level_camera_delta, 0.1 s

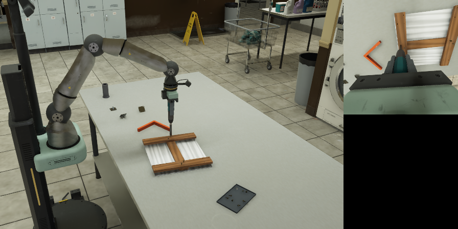R -1 742 1497, 1 100 1, 25 0 -97, 27. Base. Camera 919, 0 45 89, 100 0 0

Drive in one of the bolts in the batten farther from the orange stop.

R500512499500500500474
